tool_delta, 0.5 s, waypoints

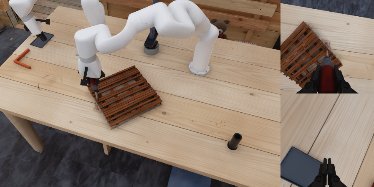R -644 1048 1305, 33 94 -5, 14 -11 -98, 2. L -239 920 816, -1 100 -1, -98 0 18, 32. Camera 1122, -1 78 62, 100 1 0

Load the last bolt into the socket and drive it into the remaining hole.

R515584497496520429498 L500499507500500500468
